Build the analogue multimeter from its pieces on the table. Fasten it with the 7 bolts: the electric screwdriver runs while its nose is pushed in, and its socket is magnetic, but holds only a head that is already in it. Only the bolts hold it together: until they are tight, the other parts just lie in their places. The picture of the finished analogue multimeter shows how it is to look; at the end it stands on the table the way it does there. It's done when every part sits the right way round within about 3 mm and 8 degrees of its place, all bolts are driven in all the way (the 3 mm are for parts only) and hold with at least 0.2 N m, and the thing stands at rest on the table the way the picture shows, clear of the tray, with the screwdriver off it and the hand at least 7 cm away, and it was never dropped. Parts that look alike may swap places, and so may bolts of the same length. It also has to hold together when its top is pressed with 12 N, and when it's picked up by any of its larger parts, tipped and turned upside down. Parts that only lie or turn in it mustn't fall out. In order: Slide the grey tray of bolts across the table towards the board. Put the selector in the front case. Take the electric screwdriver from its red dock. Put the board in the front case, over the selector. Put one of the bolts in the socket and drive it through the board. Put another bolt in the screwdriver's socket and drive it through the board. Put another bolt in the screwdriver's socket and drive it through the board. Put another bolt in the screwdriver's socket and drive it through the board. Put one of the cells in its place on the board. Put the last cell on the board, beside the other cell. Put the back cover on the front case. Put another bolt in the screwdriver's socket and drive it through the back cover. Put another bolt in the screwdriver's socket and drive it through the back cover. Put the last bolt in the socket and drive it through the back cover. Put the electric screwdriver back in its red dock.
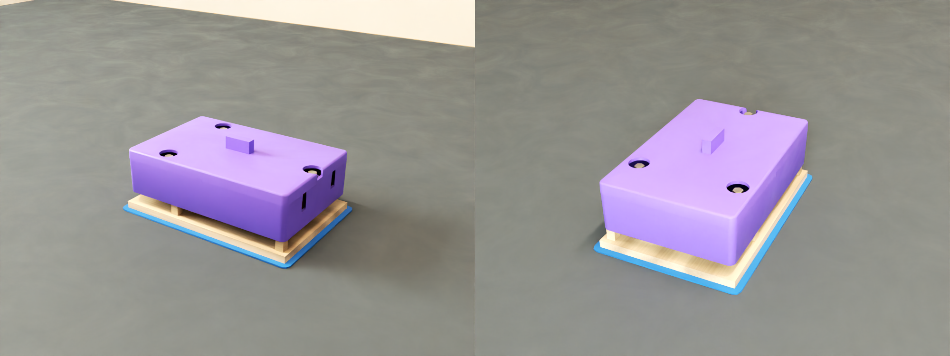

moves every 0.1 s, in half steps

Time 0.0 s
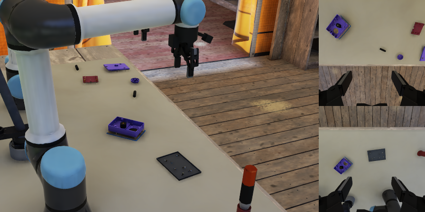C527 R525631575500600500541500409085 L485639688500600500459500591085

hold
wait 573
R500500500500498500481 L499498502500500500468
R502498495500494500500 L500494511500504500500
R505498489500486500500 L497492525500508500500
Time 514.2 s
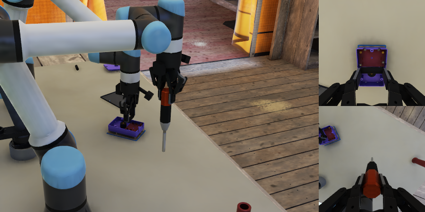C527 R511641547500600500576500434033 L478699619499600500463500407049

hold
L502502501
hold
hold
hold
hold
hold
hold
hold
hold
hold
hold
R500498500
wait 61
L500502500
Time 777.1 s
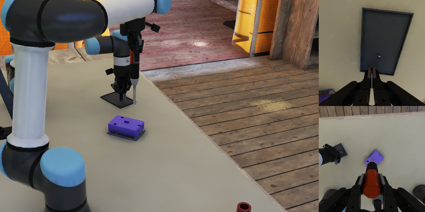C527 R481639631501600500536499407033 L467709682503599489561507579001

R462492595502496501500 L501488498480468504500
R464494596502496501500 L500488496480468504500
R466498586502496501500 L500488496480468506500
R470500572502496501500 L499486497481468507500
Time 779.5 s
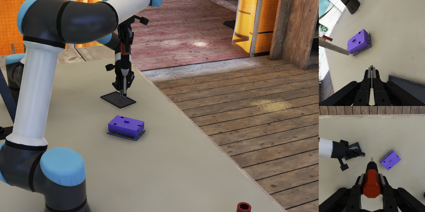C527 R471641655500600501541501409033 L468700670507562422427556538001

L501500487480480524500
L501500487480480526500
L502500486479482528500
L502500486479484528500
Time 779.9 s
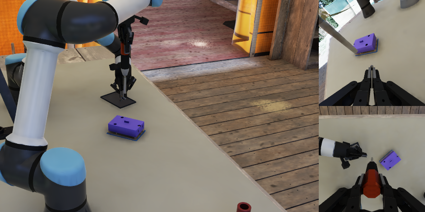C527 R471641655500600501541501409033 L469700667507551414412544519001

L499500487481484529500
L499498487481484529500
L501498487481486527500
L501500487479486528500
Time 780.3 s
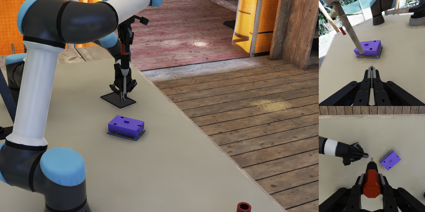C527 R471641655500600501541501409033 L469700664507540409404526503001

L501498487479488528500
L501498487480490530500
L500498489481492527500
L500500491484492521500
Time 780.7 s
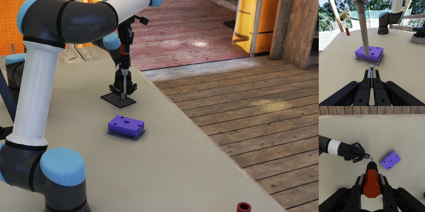C527 R471641655500600501541501409033 L469699661508528404400505493001

L501500487491496516500
L502500481497498507500
L503498484
hold
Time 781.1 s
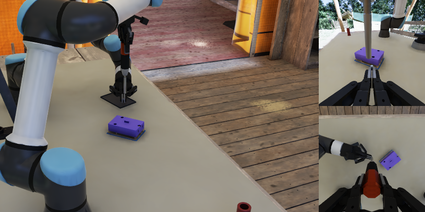C527 R471641655500600501541501409033 L469699658508525404400500492001

L500500500
hold
hold
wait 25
R497504501500498500500
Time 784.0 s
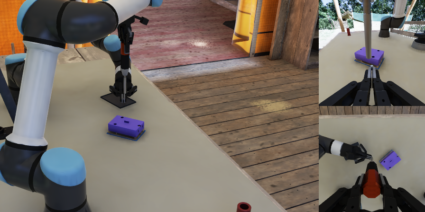C527 R471641655500600501541501409033 L469699658508526404400500492001

R493514501500496500500
R491516500500496500500
R494512499500496500500
R496508498
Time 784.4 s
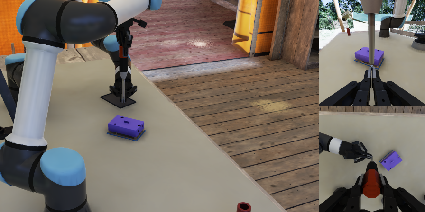C527 R470645655500600501544501410033 L469699658508526404400500492001

R498506499
R500502500
R500502500
hold
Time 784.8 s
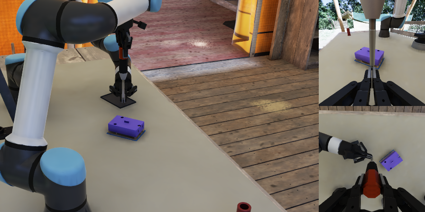C527 R469646655500600501544501410033 L469699658508526404400500492001

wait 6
R502498501
R502500501
R502502501
hold
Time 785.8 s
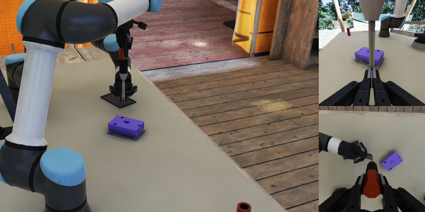C527 R470646656500600501544501410033 L469699658508526404400500492001

R500500500
L500498500
R500502500500506500500
R500502500500512500500
R500502500500516500500 L500498500498500499500
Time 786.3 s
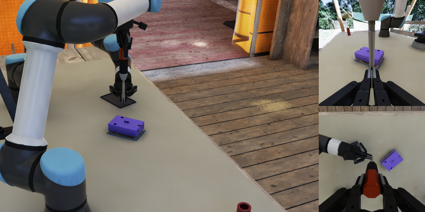C527 R470646656500600501540501408033 L469699658508526404400500492001

R500502500501518498500
R500500500501518498500 L500500500
R500498500498516499500
R500498500500510500500
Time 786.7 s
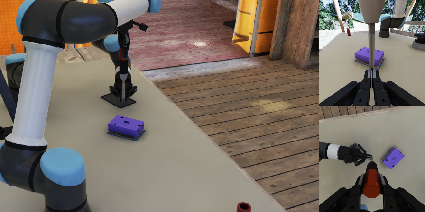C527 R470647656500600501527501404033 L469699658508525404400500492001

hold
hold
hold
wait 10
L500500500500500500514
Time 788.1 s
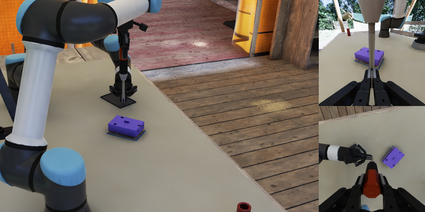C527 R470647656500600501526501403033 L469699658508525403400500492001

L500500500500500500504
R500496500 L499500502
R500488500 L500498511
R499482488 L500498515503502497500
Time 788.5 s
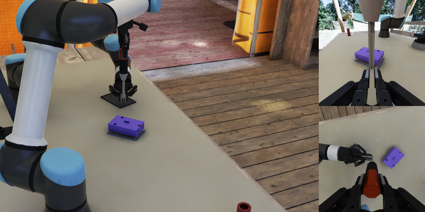C527 R470646656500600501526501403033 L469699659508525403400500492010

R496478461 L498498514508504486500
R491480432 L500498511515508476500
R487488411 L500500511519510471500
R484500399 L499500513521512468500
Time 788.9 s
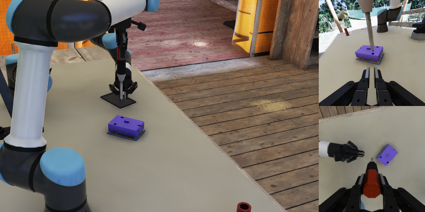C527 R468643643500600502526501403033 L469699662507533406401516498010

R485506397 L499500513518512469500
R487510402 L499500513520514470500
R490520419 L499502513520514470500
R494524440 L501500513519514471500
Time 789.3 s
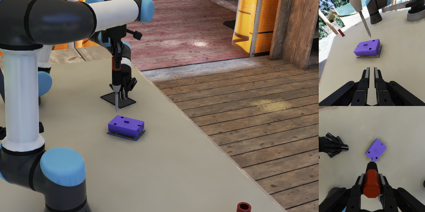C527 R465646622500600502526502403033 L469699665507545411408538511010

R496524465 L498502514519516471500
R498518486 L498502514521518472500
R500508496 L499502513520518474500
L499500513520518474500
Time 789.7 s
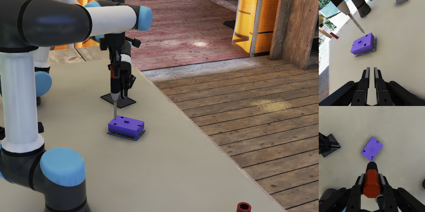C527 R465651617500600501526501403033 L468699668507556417421553529010

L499502513520520474500
L499502513520522474500
L497502512520522474500
L497502512520522476500
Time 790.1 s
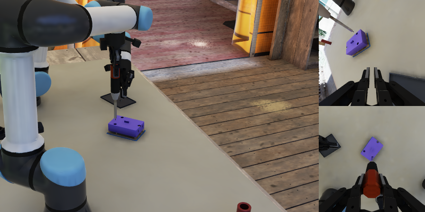C527 R465651617500600501526501403033 L468700671507566425438561549010

L499502513519524478500
L499502513519524478500
L498502514519524478500
L496504514520524480500
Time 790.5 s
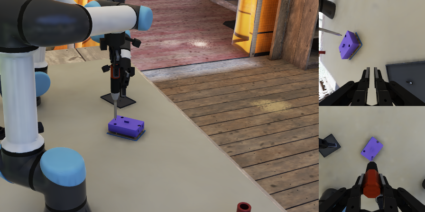C527 R465650617500600501526501403033 L468700674506575434460562567010

L497504512520526480500
L500502511520528480500
L499502513519528482500
L498502514519528482500
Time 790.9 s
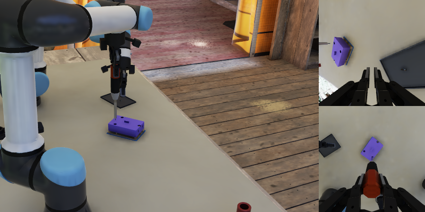C527 R465650617500600501526501403033 L467701676505583445484556582010

L498502514518528484500
L500502515518528484500
L498502514520530485500
L496502514519530487500
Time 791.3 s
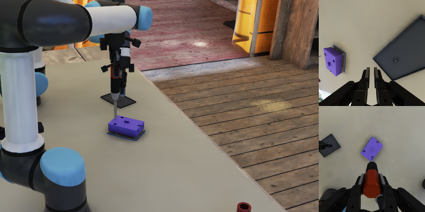C527 R465650617500600501526501403033 L467702679505589455509544589010

L499504513519532487500
L499506513518532488500
L499506513520532489500
L499504513520530489500
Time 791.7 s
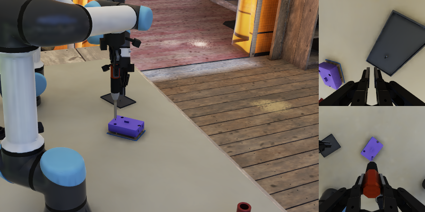C527 R465650617500600501526501403033 L466703682504594467535529589010

L499504513519532491500
L499506513519532493500
L499508513518532495500
L498510510518534495500
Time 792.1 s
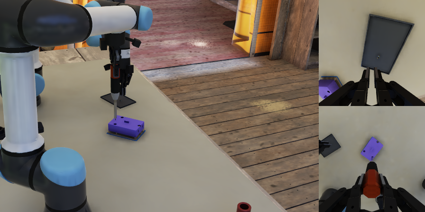C527 R465650617500600501526501403033 L466704685503598480557515581010

L499510508518534495500
L499510508520532496500
L500510504517528497500
L501510503513526499500
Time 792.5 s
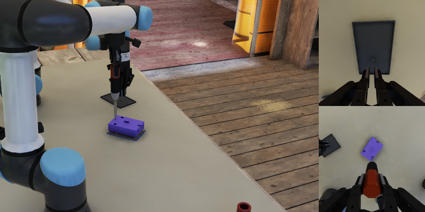C527 R465650617500600501526501403033 L466706687503600492575503566010

L499506502511518500500
L499502502507510499500
L500502500503506499500
hold
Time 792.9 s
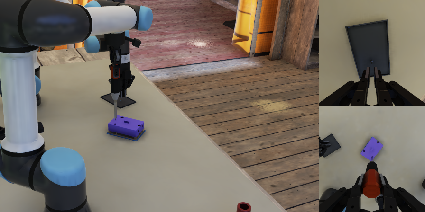C527 R465650617500600501526501403033 L466707687502600497581500558010

hold
hold
hold
hold
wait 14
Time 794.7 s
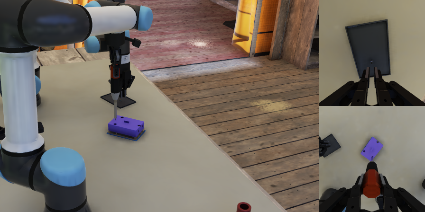C527 R465650617500600501526501403033 L466707687502600497581500558010

hold
hold
hold
hold
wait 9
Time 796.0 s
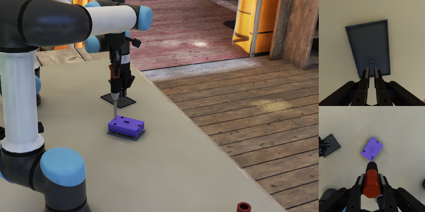C527 R465650617500600501526501403033 L466707687502600497581500558010

hold
hold
hold
hold
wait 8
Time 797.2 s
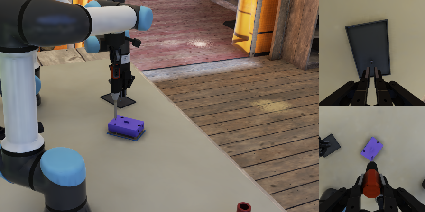C527 R465650617500600501526501403033 L466707687502600497581500558010

hold
hold
hold
hold
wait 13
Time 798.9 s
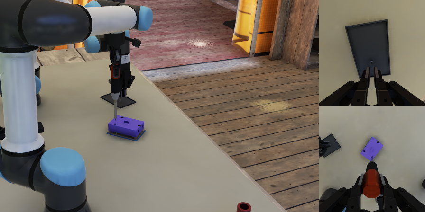C527 R465650617500600501526501403033 L466707687502600497581500558010

hold
hold
hold
hold
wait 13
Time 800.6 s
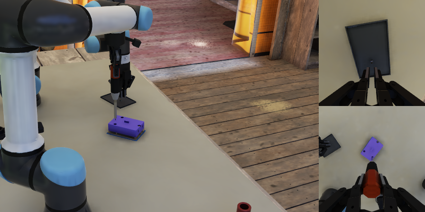C527 R465650617500600501526501403033 L466707687502600497581500558010

hold
hold
hold
hold
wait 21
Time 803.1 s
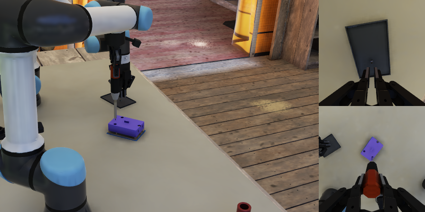C527 R465650617500600501526501403033 L466707687502600497581500558010

hold
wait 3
R500500500
R500506500
R499512497
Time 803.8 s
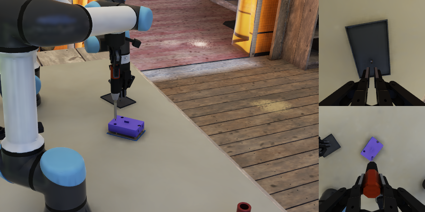C527 R465651617500600501526501403033 L466707687502600497581500558010

R497514497
R496514498
R498512499
R500508500
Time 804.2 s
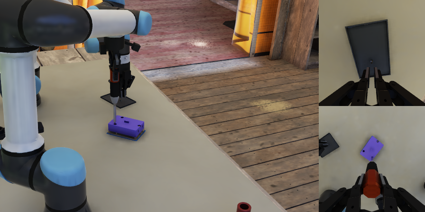C527 R464655617500600501526501403033 L466707687502600497581500558010

R500506500
R501504498
R501504498
R503504499
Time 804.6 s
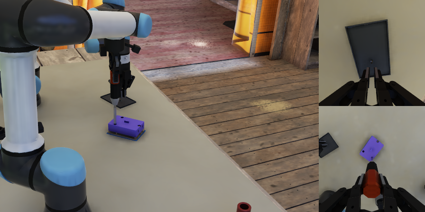C527 R464656617500600501526501403033 L466707687502600497581500558010

R502504501
R500502500
hold
hold
